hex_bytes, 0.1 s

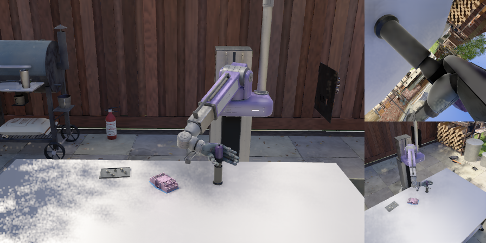R 199 750 1471, 51 12 -85, 82 23 52, 93, tips 15 -10 122, 21 103 119, 4 105 123, -12 105 119, -28 101 98. Base. Camera 877, 0 35 94, 100 0 0

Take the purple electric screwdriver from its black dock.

800800800800800800000800800800800800800800800800800800800800800800800800800
